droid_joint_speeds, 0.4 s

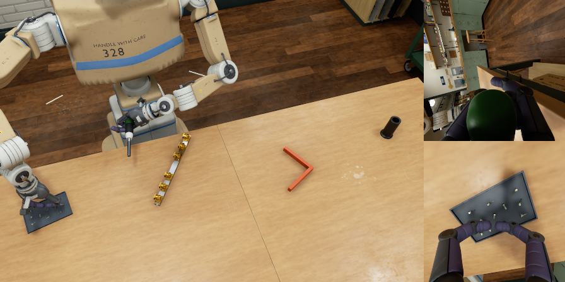R joints 102 45 -124 72 -66 15 -128, 447 -442 23, 0 0 -100, -40 -92 0, 4, tips 0 -13 129, 0 8 129. L joints 45 9 -69 95 -49 -4 41, 243 -152 66, -24 -87 -42, 11 41 -91, 0, tips 0 2 140, 0 19 73. Torso joints 427. Base. Camera 1150 -151 1131, -54 24 -81, 40 92 1

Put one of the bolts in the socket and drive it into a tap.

[-0.01, -0.01, 0.00, -0.02, 0.01, 0.00, -0.01, 0.94, 0.000, 0.000, 0.000, 0.000, 0.000, 0.000, 0.00, 0.00, 0.00, 0.00, 0.00, 0.00, 0.00, 1.00, 0.000, 0.000, 0.000, 0.000, 0.002, -0.008, 0.000, 0.000, 0.000, 0.000]
